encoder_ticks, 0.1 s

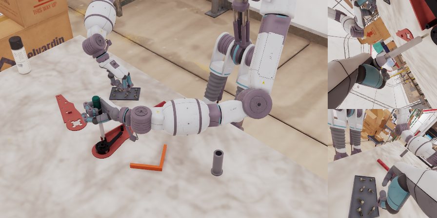R joints 50 66 -65 106 -77 58 101, 478 -286 825, 3 2 -100, -20 98 1, 5, tips 24 40 133, 27 77 135, 9 54 93. L joints 47 18 -46 79 -55 28 6, 808 -128 975, 88 -48 0, 48 87 -8, 0, tips 47 -76 128, 30 -50 81, 8 -50 80. Torso joints 546. Base. Camera 1337 900 1970, -52 -54 -66, -70 71 -3
2615,2802,1306,3253,1168,2709,3192,5,24,40,133,27,77,135,9,54,93,2577,2252,1529,2945,1423,2366,2116,0,47,-76,128,30,-50,81,8,-50,80,546,0,0,2048

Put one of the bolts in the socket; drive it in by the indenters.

2608,2788,1299,3229,1165,2715,3191,6,24,39,133,27,77,135,9,54,93,2580,2255,1524,2947,1422,2362,2124,0,46,-79,127,31,-59,73,7,-55,76,546,0,0,2048
